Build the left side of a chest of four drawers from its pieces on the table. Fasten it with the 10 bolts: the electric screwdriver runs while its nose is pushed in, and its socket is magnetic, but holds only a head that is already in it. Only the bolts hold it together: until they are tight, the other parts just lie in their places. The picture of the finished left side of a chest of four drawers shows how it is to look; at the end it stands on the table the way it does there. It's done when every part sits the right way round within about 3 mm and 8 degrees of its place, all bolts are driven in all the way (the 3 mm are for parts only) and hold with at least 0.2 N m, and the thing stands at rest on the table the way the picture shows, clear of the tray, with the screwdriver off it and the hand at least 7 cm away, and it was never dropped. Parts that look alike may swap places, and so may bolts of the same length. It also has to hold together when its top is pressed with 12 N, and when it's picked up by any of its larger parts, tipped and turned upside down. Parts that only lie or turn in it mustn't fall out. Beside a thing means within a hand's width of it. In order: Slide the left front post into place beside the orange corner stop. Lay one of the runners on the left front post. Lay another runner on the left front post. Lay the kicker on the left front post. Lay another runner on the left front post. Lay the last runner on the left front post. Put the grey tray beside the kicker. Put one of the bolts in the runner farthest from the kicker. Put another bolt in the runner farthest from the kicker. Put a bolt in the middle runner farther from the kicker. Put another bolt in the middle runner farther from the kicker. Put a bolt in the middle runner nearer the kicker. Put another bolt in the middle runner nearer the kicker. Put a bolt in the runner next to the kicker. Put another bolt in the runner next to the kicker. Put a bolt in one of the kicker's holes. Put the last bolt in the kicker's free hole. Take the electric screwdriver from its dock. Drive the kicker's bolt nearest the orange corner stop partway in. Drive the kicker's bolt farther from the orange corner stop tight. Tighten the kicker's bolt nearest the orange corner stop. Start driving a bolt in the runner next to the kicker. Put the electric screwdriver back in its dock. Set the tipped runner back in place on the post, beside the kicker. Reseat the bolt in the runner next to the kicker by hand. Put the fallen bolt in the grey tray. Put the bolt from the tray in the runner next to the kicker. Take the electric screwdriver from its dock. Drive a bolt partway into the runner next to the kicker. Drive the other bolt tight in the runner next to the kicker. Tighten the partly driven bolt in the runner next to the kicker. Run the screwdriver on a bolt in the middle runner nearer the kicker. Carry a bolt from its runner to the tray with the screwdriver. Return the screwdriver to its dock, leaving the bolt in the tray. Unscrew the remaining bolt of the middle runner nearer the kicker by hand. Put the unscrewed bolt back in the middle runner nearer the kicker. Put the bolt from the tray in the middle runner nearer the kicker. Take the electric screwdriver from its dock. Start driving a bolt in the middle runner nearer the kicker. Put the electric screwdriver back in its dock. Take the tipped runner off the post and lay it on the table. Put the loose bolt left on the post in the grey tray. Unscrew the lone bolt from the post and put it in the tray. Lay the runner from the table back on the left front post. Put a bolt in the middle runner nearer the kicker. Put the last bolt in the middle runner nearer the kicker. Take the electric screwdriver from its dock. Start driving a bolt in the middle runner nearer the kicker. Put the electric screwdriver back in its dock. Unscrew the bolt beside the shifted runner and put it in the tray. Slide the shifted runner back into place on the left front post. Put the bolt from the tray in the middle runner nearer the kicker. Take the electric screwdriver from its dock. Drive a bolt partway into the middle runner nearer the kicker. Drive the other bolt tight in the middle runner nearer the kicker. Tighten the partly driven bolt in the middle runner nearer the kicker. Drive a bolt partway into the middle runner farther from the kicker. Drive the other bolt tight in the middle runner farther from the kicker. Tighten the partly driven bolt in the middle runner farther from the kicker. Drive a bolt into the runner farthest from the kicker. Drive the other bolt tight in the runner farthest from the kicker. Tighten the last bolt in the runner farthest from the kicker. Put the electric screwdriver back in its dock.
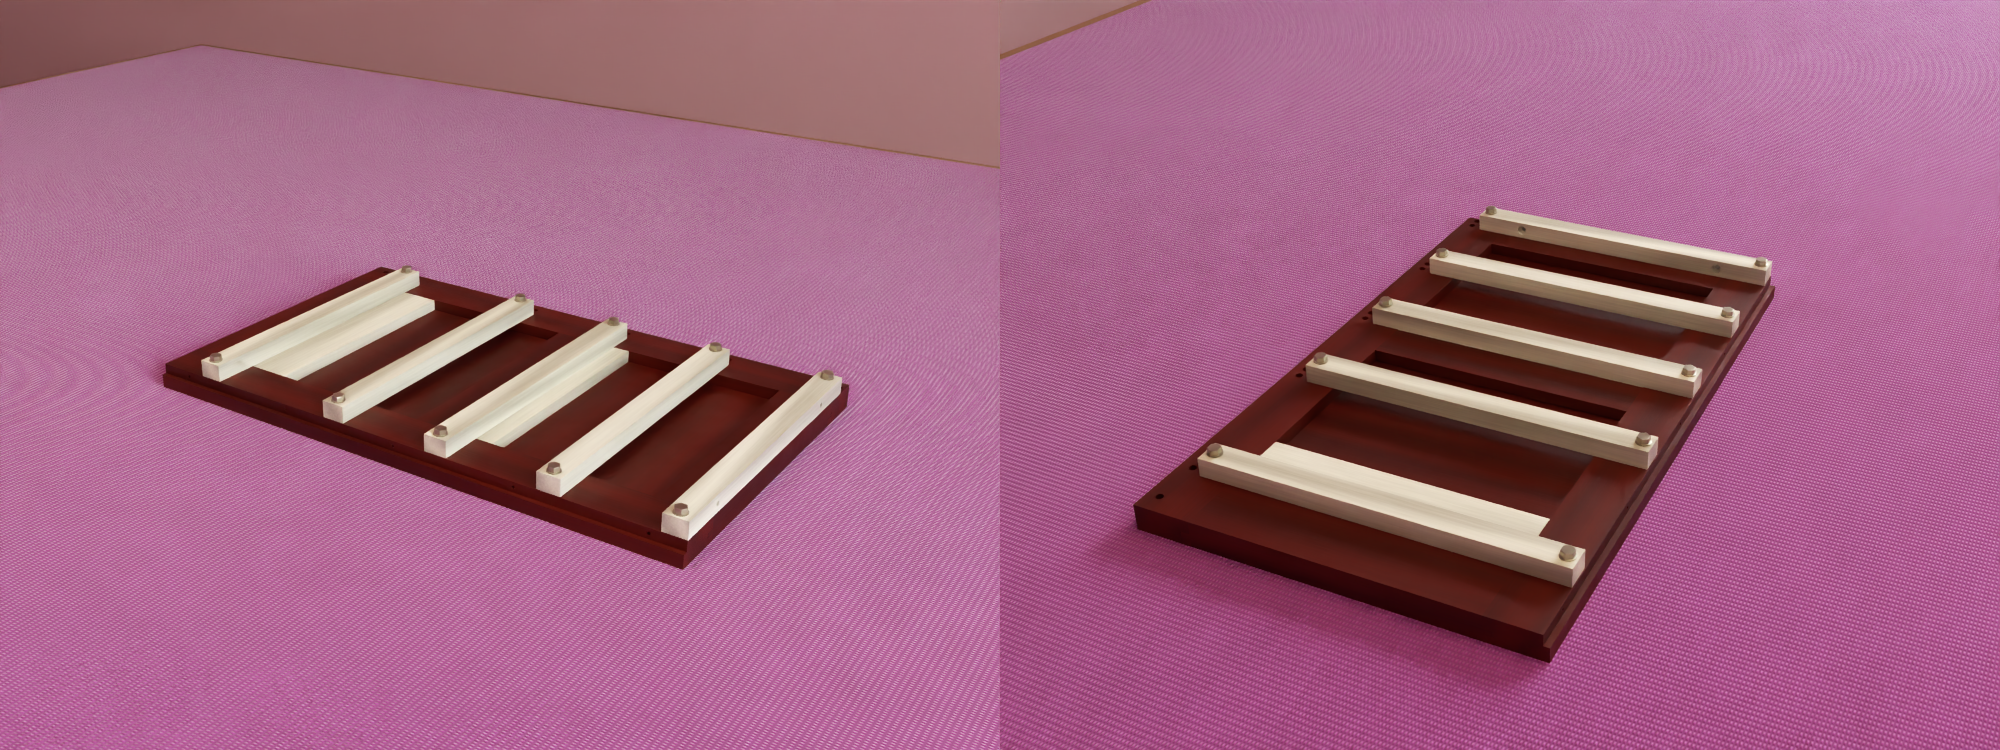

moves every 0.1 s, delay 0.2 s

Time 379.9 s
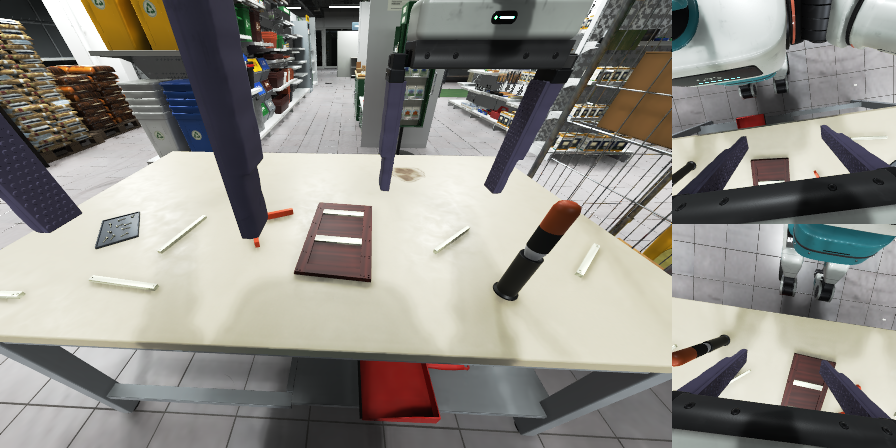C537 R532535315501600499400501506128e589502280 L468522279500600501400500504128e401492276 E502538

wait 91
R500498500 L500498500
R500492500e500492500 L500492500e500492500
R500484500e500483500 L500484500e500483500
R500477500e501476500 L500478500e499476500
R500474500e501473500 L500474500e499473500
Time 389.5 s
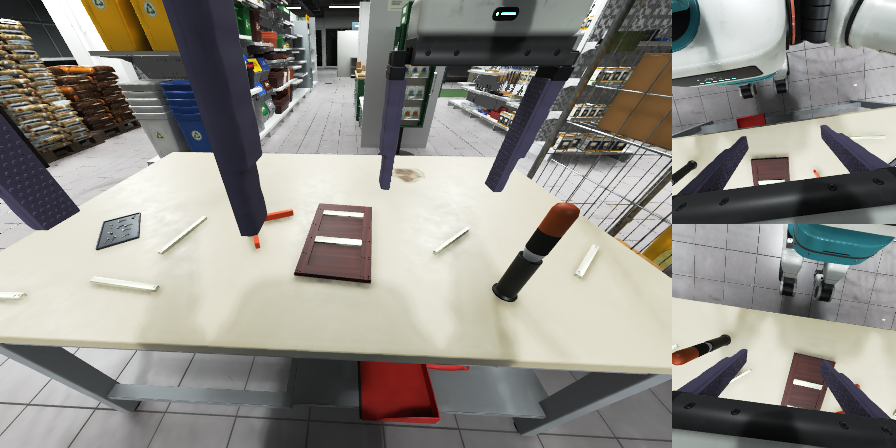C537 R532534315501600499400501506128e589502280 L468520279500600501400500504128e401491275 E502538

R500471500e501470501 L500470500e499470501
R500470500e501469502 L500470500e499468502
R500471500e502470503 L500472500e498468503
R500476500e504473504 L500476500e497471504
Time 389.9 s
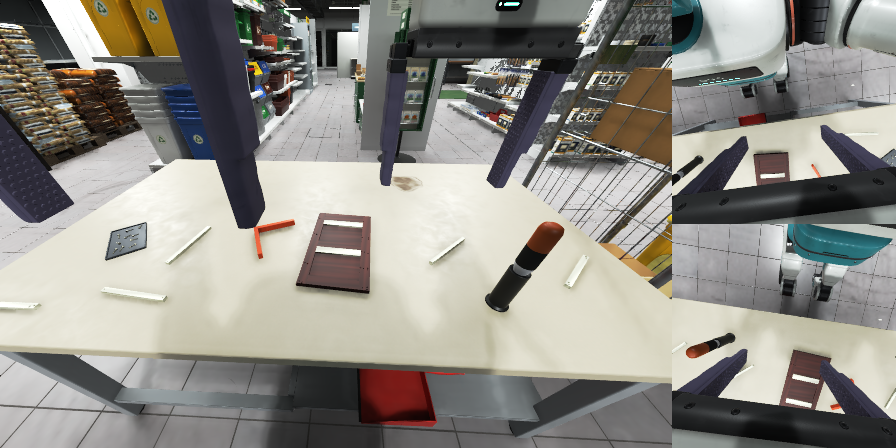C537 R534534316501600499400501506128e590502281 L470520280500600501400500503128e403492276 E502538

R500482500e504478504 L500482500e497476505
R500489500e504486505 L500489500e496483506
hold
hold
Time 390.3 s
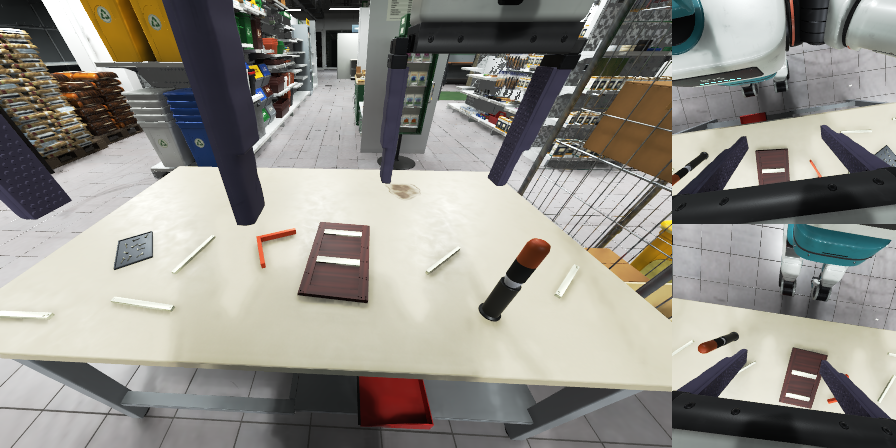C538 R536530317501600499400501505128e593498282 L473517280500600501400500502128e407488274 E502538

hold
hold
hold
hold
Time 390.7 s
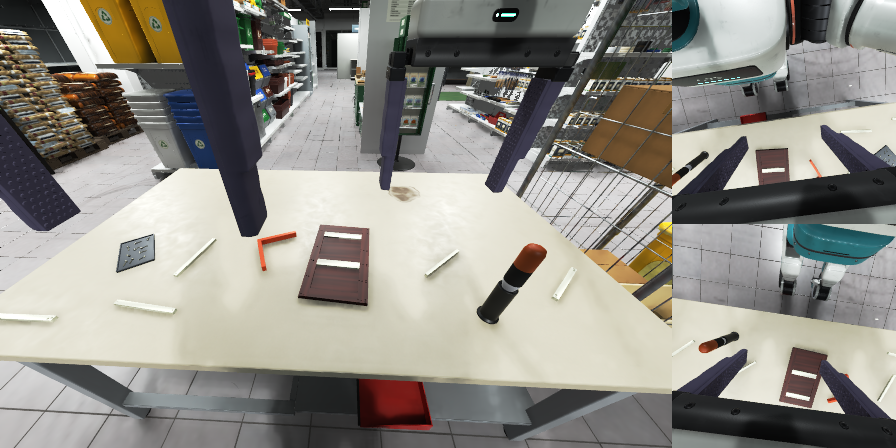C537 R532534311501600499400501505128e589501276 L468520274500600501400500502128e401490269 E502538

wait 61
R500500500500500500460
R503505500500502500460e505499498
R508513499500506500460e513498493
R515523499500510500500e521497487
R521532499500514500460e526496481
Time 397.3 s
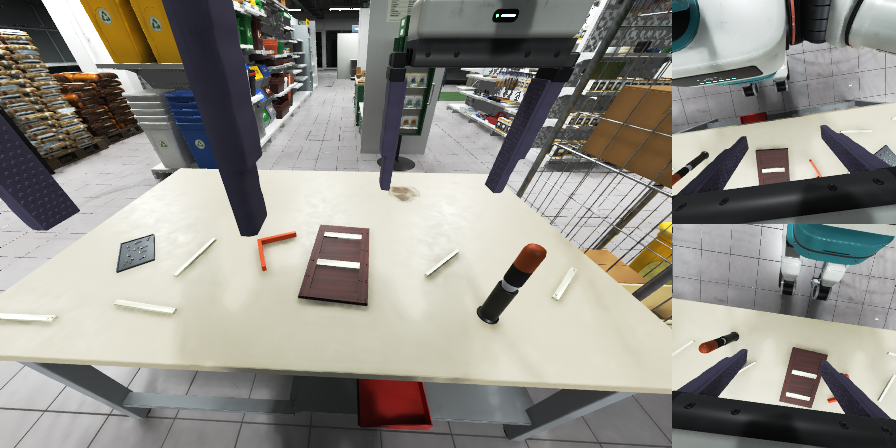C537 R532535311501600499400501506128e589500276 L468520274500600501400500502128e401490269 E502538

R525538499500517500460e528502481
R527540498500518501460
R528541498500518501460
R528541498500518500472e525518488
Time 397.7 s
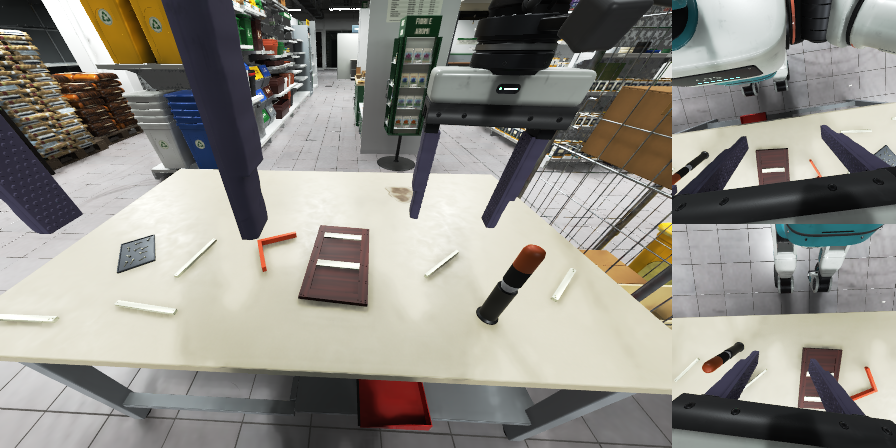C537 R542551319501600499403501525088e601503278 L469524282500600501400500502128e402493277 E502538

R527541498500518500500
R527541498500518500500
R528542499500518500500
R527542499500518500500
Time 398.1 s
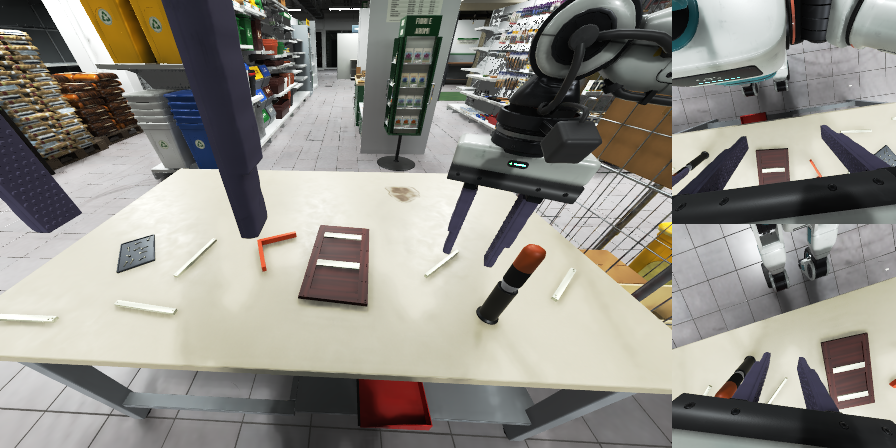C537 R554569317500600499414501551048e613511272 L469523282500600501400500502128e402493277 E502538

R527541498500518500500
R528540498500518500500
R527539498500517499500
R525537498500516499500
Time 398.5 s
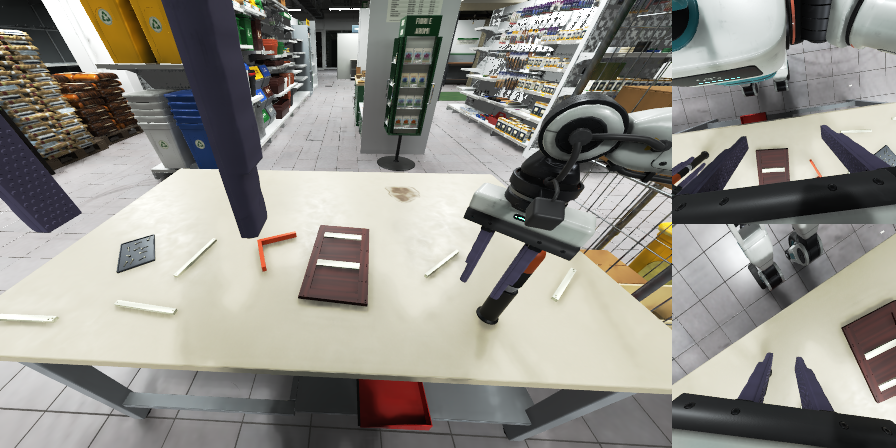C537 R566587317500600499431501573040e621521267 L469523282500600501400500502128e402493277 E502538

R520530499500513500500
R513520499500509500500
R507511499
R502504500500501500500
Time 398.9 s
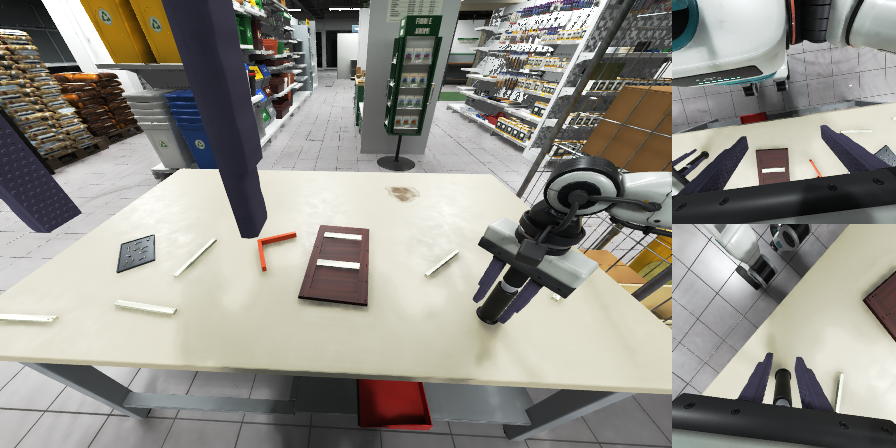C537 R576603316500600498450501587040e627528261 L469523282500600501400500502128e402493277 E502538

hold
hold
hold
hold
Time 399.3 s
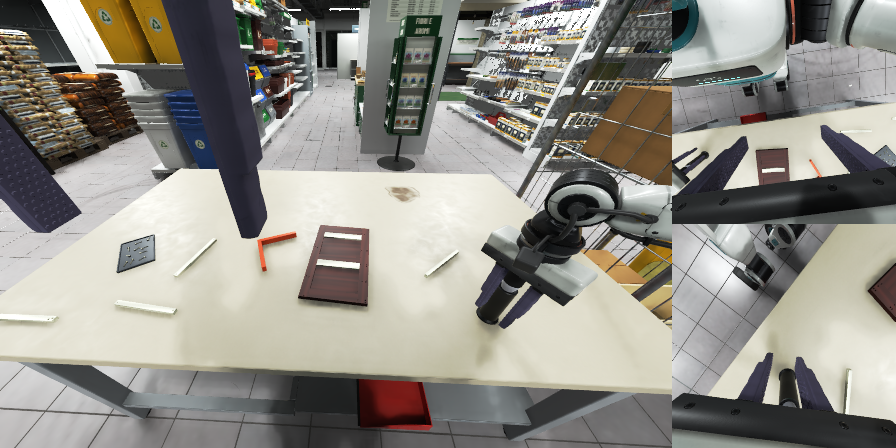C537 R578606316500600498454501589040e627530260 L469523282500600501400500502128e402493277 E502538

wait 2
B500500504
R496500504500499500500 L497500499500499500500 B500500516
R487500510500497500500 L491500496500496500500 B500500534
R478500515500494500500 L485500494500494500500e486500489 B500500550
R476499516500493500500 L484500493500494500500 B500500559
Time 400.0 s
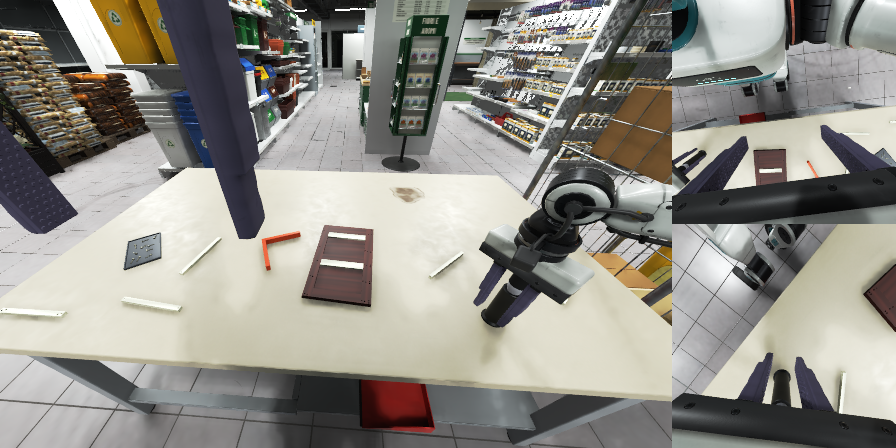C537 R575606318499600498451501587040e627529261 L467523281500600501400500499128e401493277 E502538

R481499513501495500500 L488500493500495500500 B500500559
R491500506 L494500496 B500500553
R502501499500501500500 L502500500500501500500 B500500540
R513500492500503500500 L509500504500503500500 B500500523
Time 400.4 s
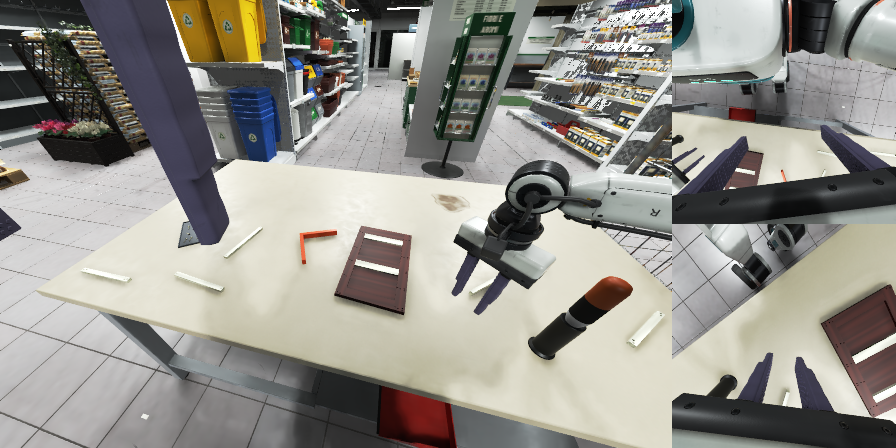C538 R567602324500600499444501583040e622524270 L462519279500600501400500491128e397489274 E502538

R522500485500505500500 L515500507500505500500
R524500483501506500500e516501475 L516500507500506500500
R518500487500505500500 L512500506500505500500
R509500493500503500500 L506500503500503500500
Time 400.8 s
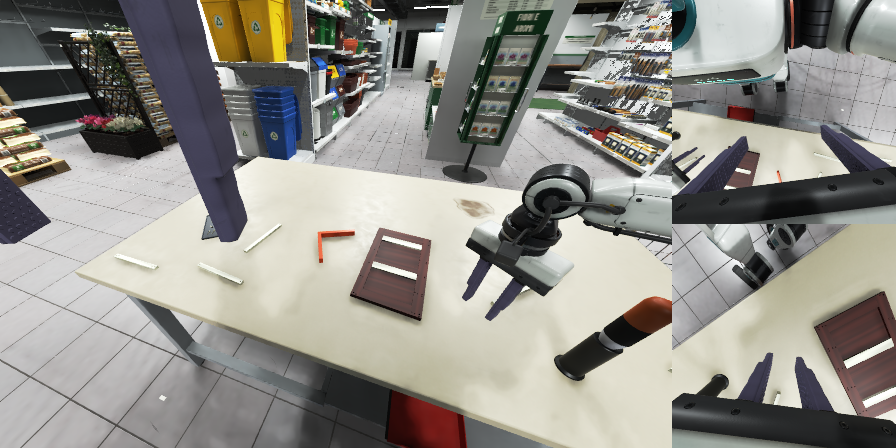C539 R575609315500600498451501587040e623532262 L466526278501600501400501499128e398496272 E502538

R503500497
R501500499
L500500500
hold
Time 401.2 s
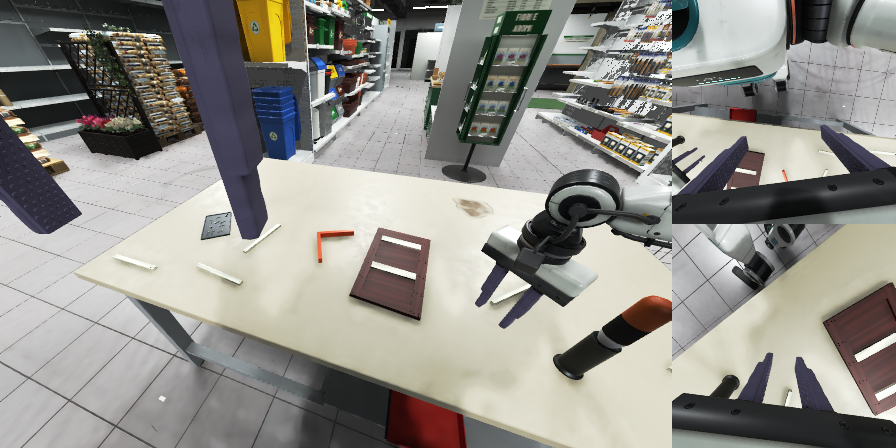C539 R578609312500600499454501589040e627532256 L468526279501600501400501502128e401496274 E502538

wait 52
R499500502500501500522 L499503501500499500460
R494502508500504500500 L495510505500496500460e492501495
R489504516500508500500 L490520510500493500460e484501488
R483506526500512500500 L484530514500489500460e479505485
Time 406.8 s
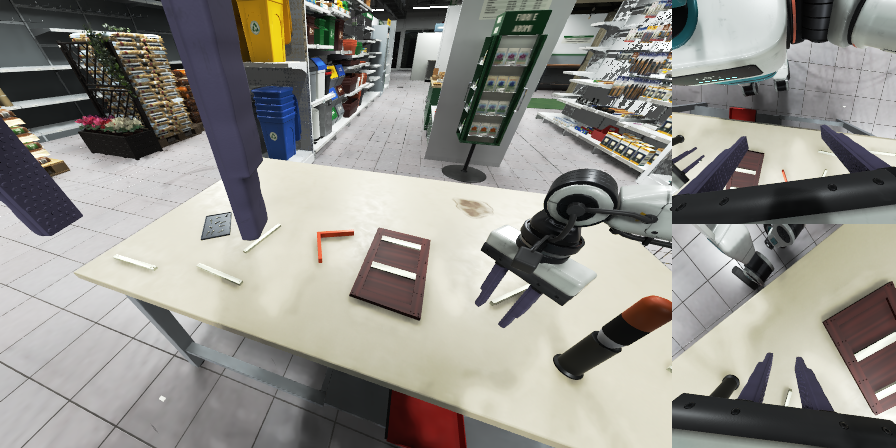C539 R578609313500600499456501590040e626532257 L468528279501600501400501501127e401496274 E502538

R479508532500515500500 L481537518500486500460
R476509535500517500500 L479541520500485500462e477520496
R476510536501518500500 L479543520500484500500
R476509537501518500500 L479542520500484500500
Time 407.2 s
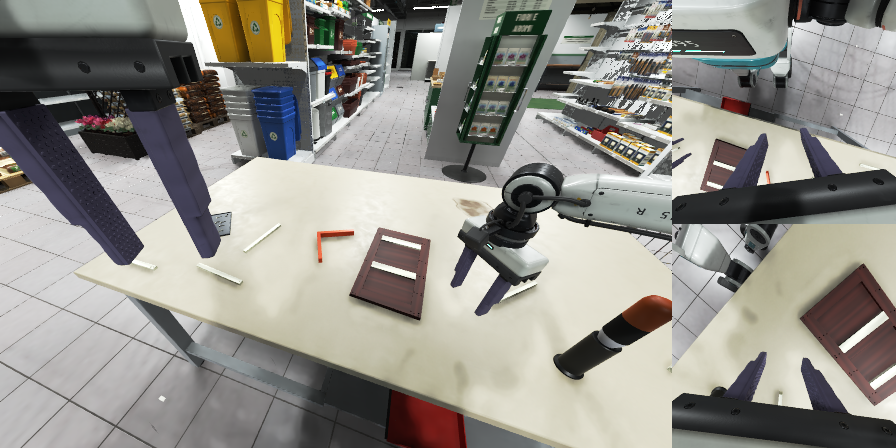C538 R570612324500600498474502596062e619532268 L461541286500600501401500483047e393499270 E502538

R476509537501517500500 L479542520500484500500
R476510537501517500500 L479542521501484500500e483521495
R476509537501518500500 L479542520501484500500
R476508537501518500500 L479542520501484500500
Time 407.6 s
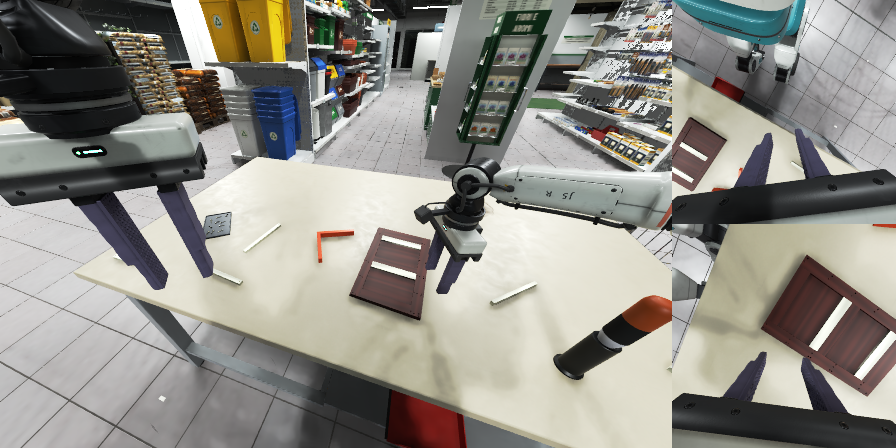C539 R559616340500600498500502600062e605533282 L453560295500600500408500460040e384510269 E502538

R476509536501517500500 L479543521500484500500
R478510535501516500500 L478543521500485500500
R481512531501514500500 L478542521501485500500
R487515521502510500500 L478542520501484501500
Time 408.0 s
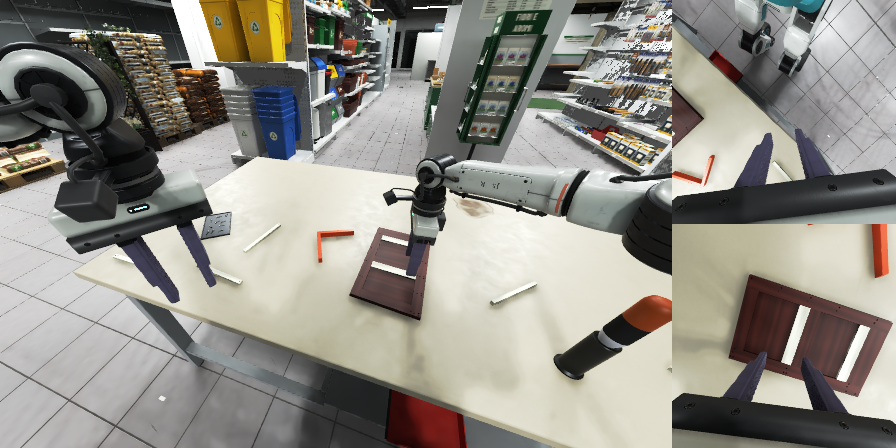C539 R548620356499600498527502596062e588538292 L444579305500600500421500439040e378519268 E502538

R493518512502506500500 L479542519500484501500
R498518506 L481540518501485500500
R500514502 L483535517501487500500
R500507501 L487525512501491500500
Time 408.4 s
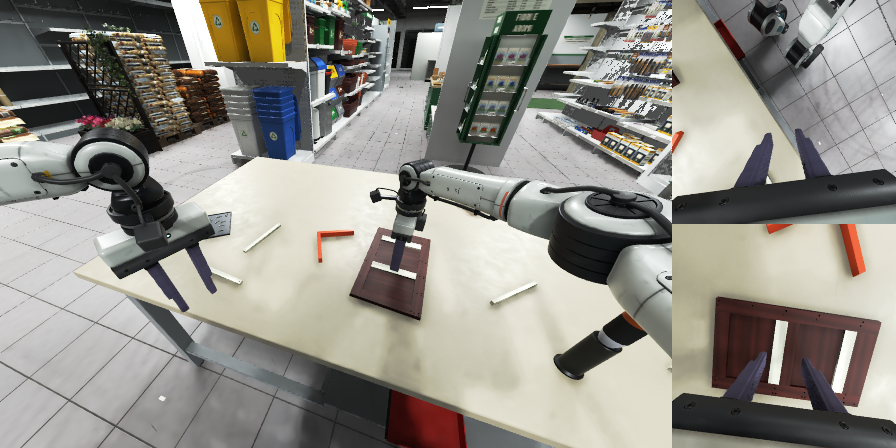C539 R543627364499600499540502592062e573545297 L434598314499600500438499422040e375528267 E502538

L492515508501494500500
R500500500500500500500 L497507504
L499502501
hold
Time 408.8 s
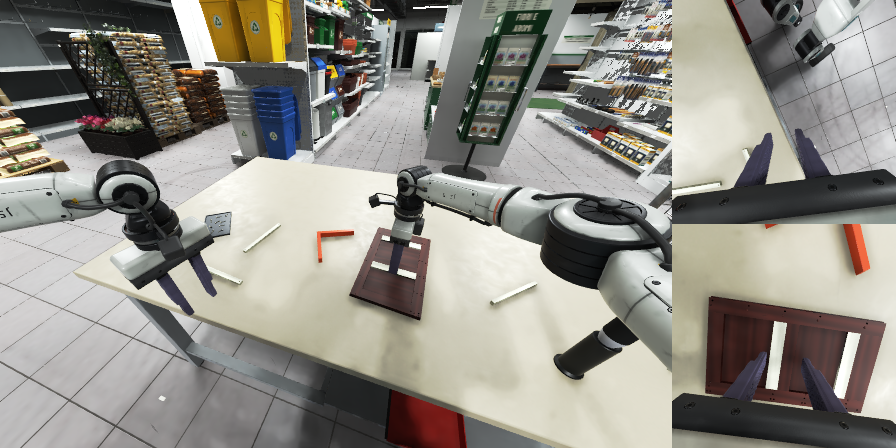C539 R543630364499600500539501592062e572547297 L429607319499600500448500415040e374533267 E502538

hold
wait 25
R500501499
R499505498
R498508498
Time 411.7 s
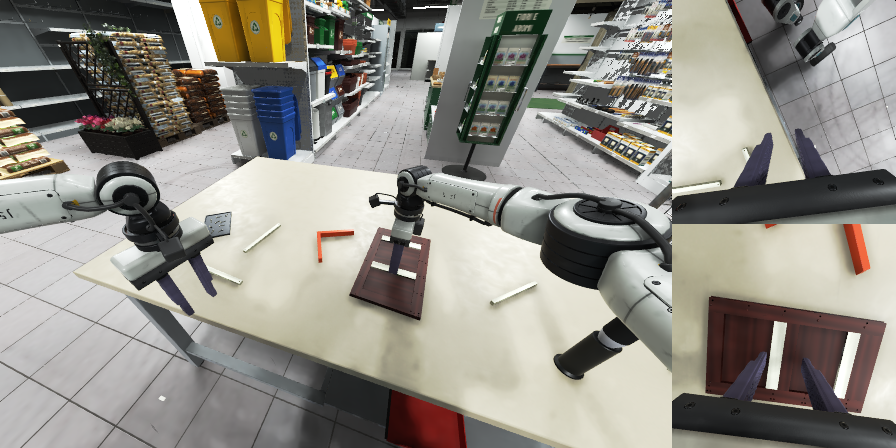C539 R543630364499600499539501592062e572547297 L429608319499600501448500415040e374533267 E502538

R499509498
R499508499
hold
hold
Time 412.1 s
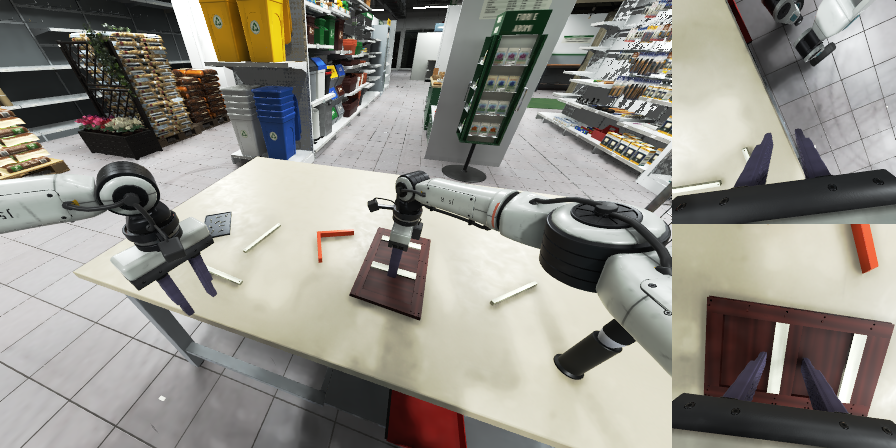C539 R543633363499600499539501592062e572548297 L429608319499600501448500415040e374533267 E502538

R500500500500500500468
hold
hold
hold
R500500500
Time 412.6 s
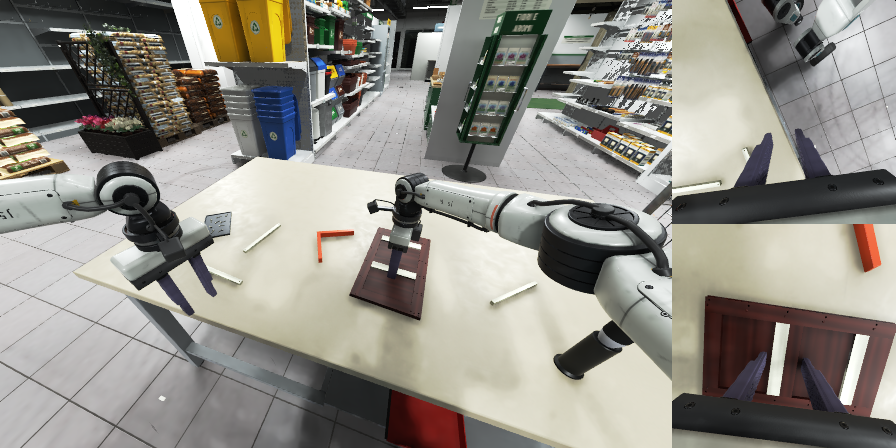C539 R543634363499600499540501592054e572549297 L429608319499600501448500415040e374533267 E502538

hold
hold
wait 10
R499500499500501500500 L499501503500500500490e502496502
R496500497500504500500 L496503510500499500500
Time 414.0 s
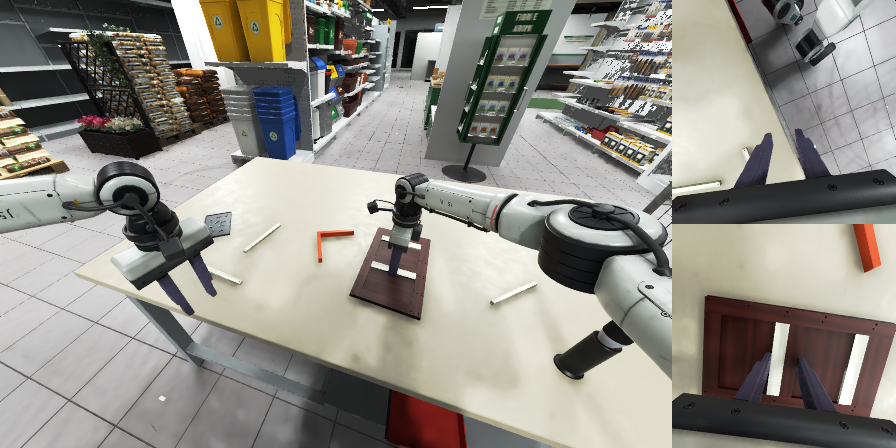C539 R543634363499600500539501592045e572549297 L429608319499600501448500415040e374533267 E502538

R492500493500508500500 L493506520500498500500
R488500490500512500500 L490511529500497500500
R485500488499515500500 L488514537500496500500
R484500487499516500500 L487516541500495500500
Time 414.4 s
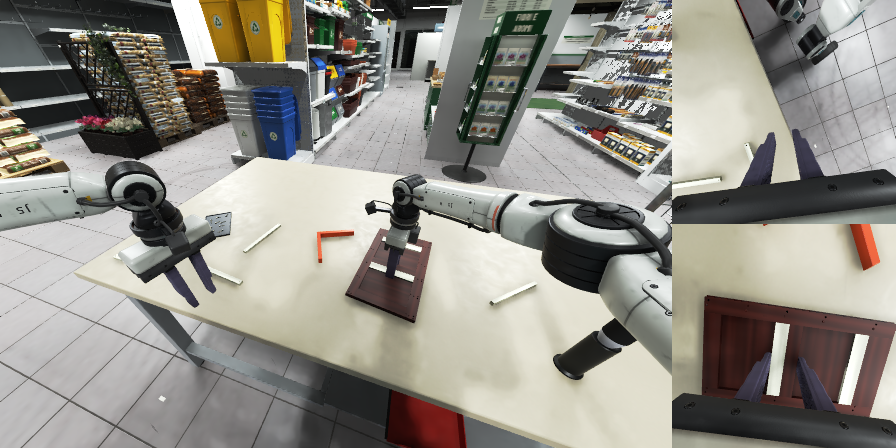C539 R540634361499600500547500588045e573548297 L427610325499600500450500414030e375532269 E502538

R483500486500517501500e503491500 L486516543501495500500
R483500485500518501500 L485515543501496501500e520506522
R482500485499518501500 L485514541501496501500
R482500486499518501500 L487515539501496500500
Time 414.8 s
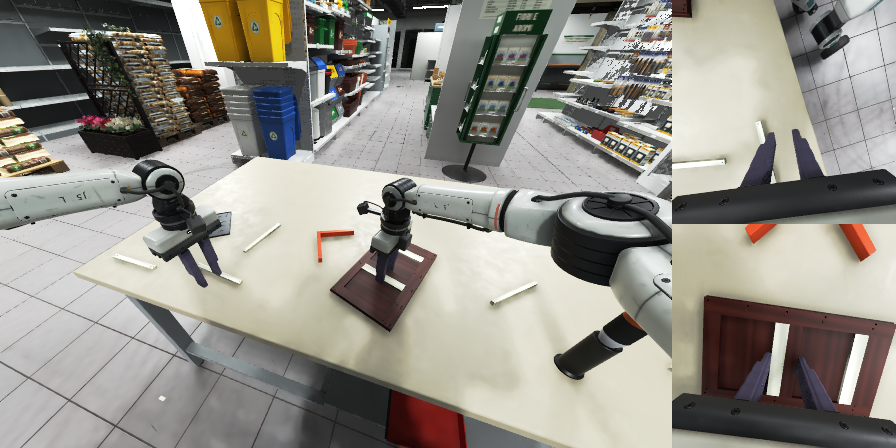C538 R532630357499600501567500575045e573541298 L420612344500600500456499410030e380531280 E502538

R483500486499517501500 L489517533501497500500
R483500485500518500500 L492519523501498501500
R483500485500518500500 L495519512
R483500486499518501500 L498517505502499500500
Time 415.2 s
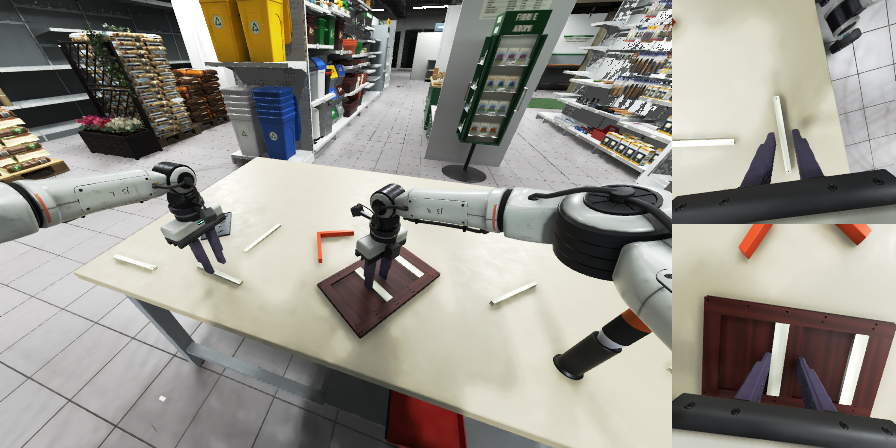C539 R526634350499600501583501555045e573543297 L416624358499600499461499408030e392540288 E502538

R483500487499518500500 L499512502
R483501486500518500500 L500506501
R484501486500518500500
R483501486500518500500 L500500500
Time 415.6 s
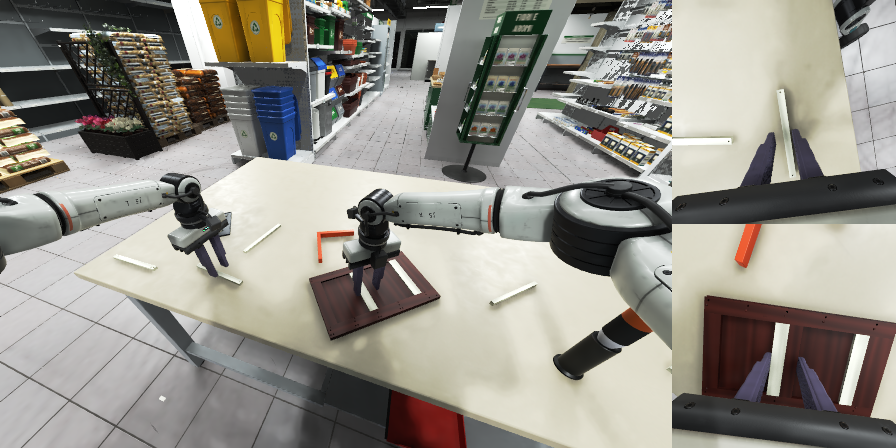C539 R518634344499600500595501531045e571541297 L415630361499600500462500408030e395544290 E502538

R483501487499518500500
R483501486499518500500
R484501486499518500500
R484501486500518501500
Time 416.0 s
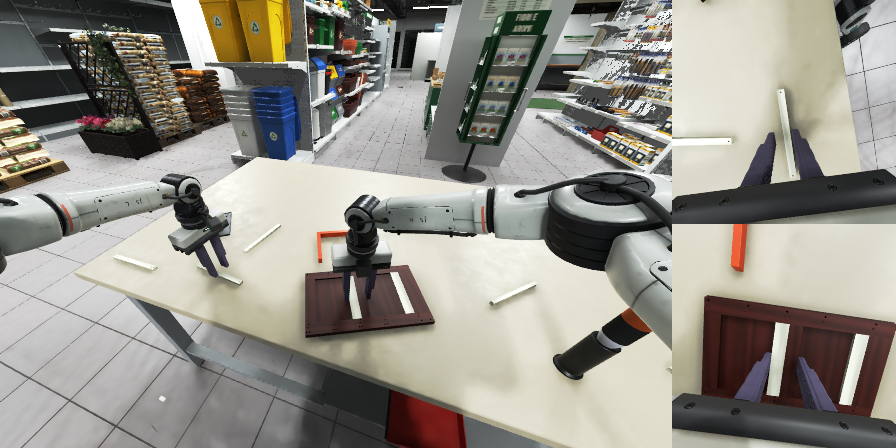C539 R512634338499600501600501506045e569540297 L415630361499600501462500408030e395544290 E502538

R485501487499518501500
R486501488499516500500
R488501489499513500500
R491501492500510500500
